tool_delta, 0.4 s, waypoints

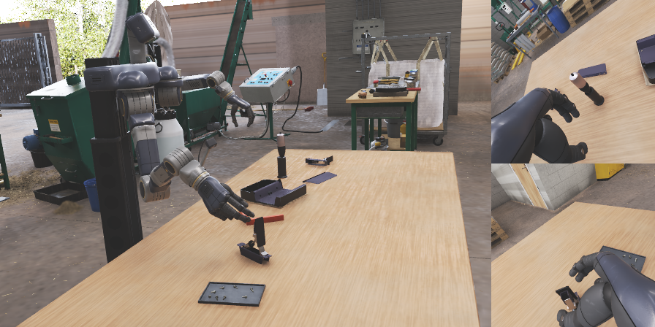R -25 426 1231, 75 62 21, 15 14 -98, 56, tips 15 14 125, 23 85 125, 6 83 125, -10 40 66, -21 39 60. L -34 328 2150, 0 100 0, -99 0 12, 40, tips 15 -19 124, 24 -74 125, 7 -74 125, -10 -40 66, -21 -39 59. Base. Camera 580, -1 23 97, 100 6 0

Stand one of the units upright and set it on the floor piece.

R497483505465480538488t500503500i501491500m500492500r500500500l500500499 L500500500500500500499t500500500i500501500r500500499l500500500 B501500500
